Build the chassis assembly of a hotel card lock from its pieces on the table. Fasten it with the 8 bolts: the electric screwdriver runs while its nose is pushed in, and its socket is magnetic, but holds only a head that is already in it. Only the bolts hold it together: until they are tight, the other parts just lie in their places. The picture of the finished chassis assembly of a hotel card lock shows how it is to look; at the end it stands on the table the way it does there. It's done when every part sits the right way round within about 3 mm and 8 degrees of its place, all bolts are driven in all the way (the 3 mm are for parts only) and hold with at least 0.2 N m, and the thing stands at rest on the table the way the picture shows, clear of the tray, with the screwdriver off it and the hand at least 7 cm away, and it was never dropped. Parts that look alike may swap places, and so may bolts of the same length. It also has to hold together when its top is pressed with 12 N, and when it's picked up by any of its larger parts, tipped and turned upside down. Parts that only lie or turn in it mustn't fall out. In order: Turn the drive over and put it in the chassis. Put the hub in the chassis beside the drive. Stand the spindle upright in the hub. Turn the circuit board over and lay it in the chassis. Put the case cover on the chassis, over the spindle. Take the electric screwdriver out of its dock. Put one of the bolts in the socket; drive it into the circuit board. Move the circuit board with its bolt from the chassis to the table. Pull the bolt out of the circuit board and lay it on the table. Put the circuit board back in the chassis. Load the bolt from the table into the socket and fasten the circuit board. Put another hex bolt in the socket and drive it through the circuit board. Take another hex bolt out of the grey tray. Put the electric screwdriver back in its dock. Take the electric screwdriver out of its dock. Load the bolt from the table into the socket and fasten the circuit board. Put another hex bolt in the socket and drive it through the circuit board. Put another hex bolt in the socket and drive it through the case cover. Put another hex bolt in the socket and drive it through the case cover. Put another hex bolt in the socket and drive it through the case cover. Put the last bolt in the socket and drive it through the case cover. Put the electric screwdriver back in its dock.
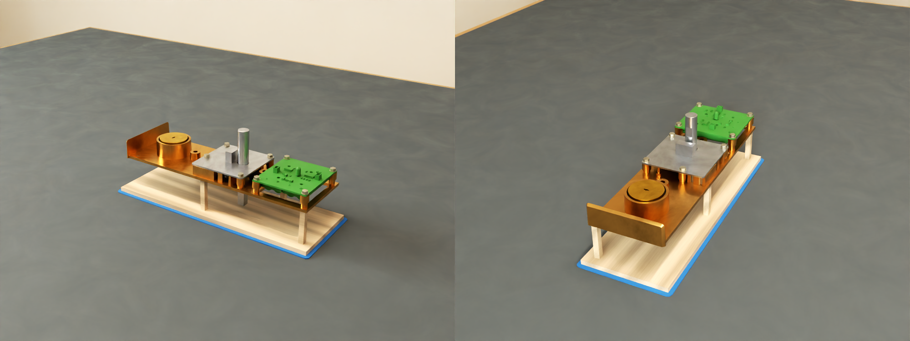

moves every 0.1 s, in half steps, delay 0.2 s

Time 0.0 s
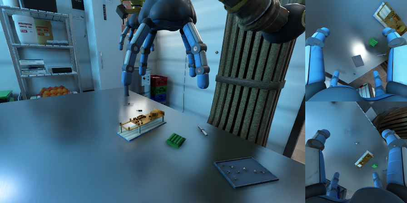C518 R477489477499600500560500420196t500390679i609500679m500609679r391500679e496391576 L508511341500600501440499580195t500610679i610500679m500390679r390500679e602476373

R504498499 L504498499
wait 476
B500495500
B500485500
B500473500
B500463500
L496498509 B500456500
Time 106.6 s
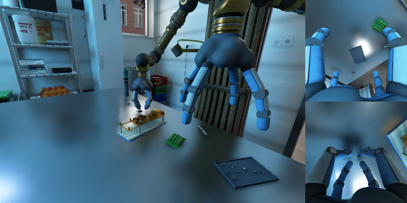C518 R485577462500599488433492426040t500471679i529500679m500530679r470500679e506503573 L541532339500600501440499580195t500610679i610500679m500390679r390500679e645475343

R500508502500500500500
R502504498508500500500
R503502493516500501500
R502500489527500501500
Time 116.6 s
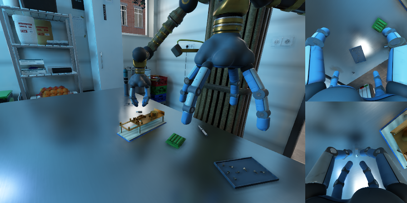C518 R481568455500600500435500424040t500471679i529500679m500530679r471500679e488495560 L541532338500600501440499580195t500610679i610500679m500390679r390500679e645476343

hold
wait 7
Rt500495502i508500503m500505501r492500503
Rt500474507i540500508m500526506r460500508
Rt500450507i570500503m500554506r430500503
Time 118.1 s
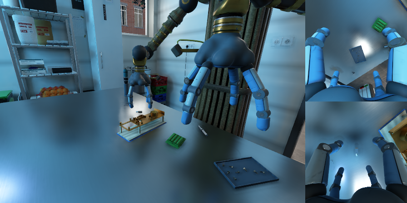C518 R481567455500600501435500424158t500413685i611500680m500590685r389500680e488495560 L541532338500600501440499580195t500610679i610500679m500390679r390500679e645475343

Ri510500492r490500492
hold
Rt500501500
Rt500501500
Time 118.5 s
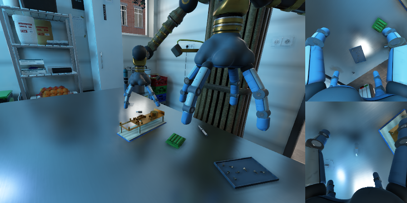C518 R481567455500600501435500424196t500390679i645500659m500609679r355500659e488495560 L541532338500600501440499580195t500610679i610500679m500390679r390500679e645475343

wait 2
Rt500502500m500499500
R500498502500498500500t500508500m500494500
R500500502500496500500t500513500m500488500
R500500502500494500500t500511500m500489500
R500502502500492500500t500508500m500490499
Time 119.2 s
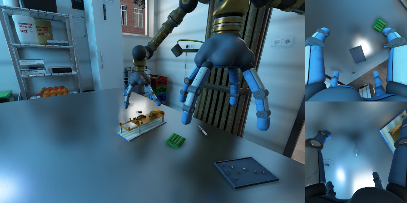C518 R481567455500600501436500423184t500399679i646500657m500602679r354500657e487495560 L541532338500600501440499580195t500610679i610500679m500390679r390500679e645475343

R500502502500488500500t500505500m500489499
R500504500500484500500t500505500m500489500
R498504500500484500500t500506500m500488500
R498504502500484500500t500507500m500487500
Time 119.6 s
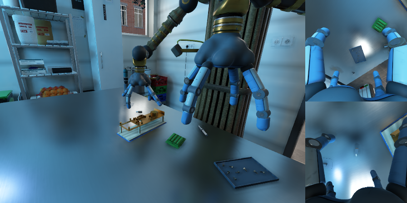C518 R481568455500600501443501418160t500408679i646500657m500588679r354500657e486493559 L541532338500600501440499580195t500610679i610500679m500390679r390500679e645475343

R501504504498484500500t500508500m500488500
R500504502498484500500t500508500m500488500
R500504502500486500500t500508500m500488500
R500504502500486500500t500508500m500488500
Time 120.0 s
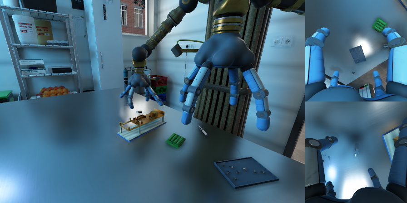C518 R480569455499600500454500411136t500418679i646500657m500573679r354500657e484491560 L541532338500600501440499580195t500610679i610500679m500390679r390500679e645476343

R500504500500484500500t500508500m500488500
R500504500500484500500t500508500m500488500
R500504502500484500500t500510500m500488500
R500504502500484500500t500512500m500488500
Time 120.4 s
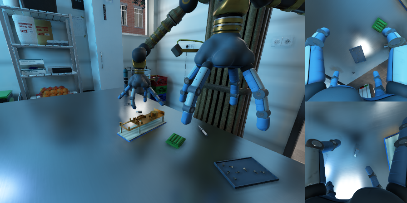C518 R480570455499600501465500406111t500428679i646500657m500559679r354500657e481489559 L541532338500600501440499580195t500610679i610500679m500390679r390500679e645475343

R500504502500484500500t500512500m500488497
R500504502500484500500t500512500m500488492
R500504502500484500500t500512500m500489489
R500504500500486498500t500512498m500488487
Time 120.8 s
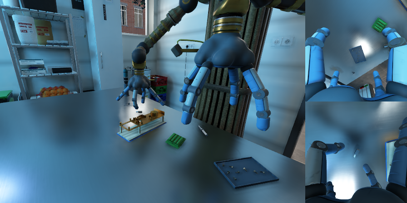C518 R480572455499600501477501403081t500443679i646500657m500543675r354500657e479487558 L541532338500600501440499580195t500610679i610500679m500390679r390500679e645475343

R498504500500486500500t500512493m500489492
R498504502500484500500t500511490m500489496
R498504502498484500500t500510489m500493499
R500504502498484500500t500512490m500494499
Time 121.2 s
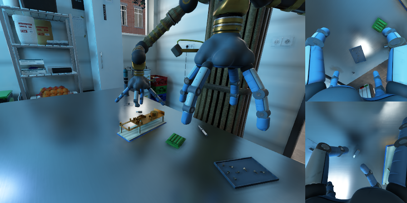C518 R480573455500600501489501401050t500459672i646500657m500529664r354500657e477485558 L541532338500600501440499580195t500610679i610500679m500390679r390500679e645475343

R500506502500484500500t500510494
R500510502500486500500t500507498
R500512502500490500500t500505500
R500512502500492500500t500504500e492494491
